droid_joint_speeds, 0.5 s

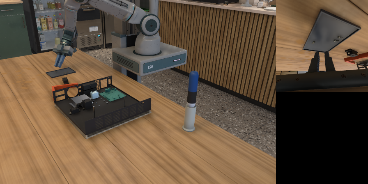R joints 110 59 -44 107 93 77 30, -255 -421 810, 35 -57 -74, 85 53 0, 13. Torso joints 502. Base. Camera 1146 -868 1304, -72 54 -43, 59 81 0

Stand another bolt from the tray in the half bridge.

[0.03, -0.06, 0.16, 0.39, 0.86, -0.13, -0.01, 0.88, -0.003, 0.000, 0.000, 0.000]
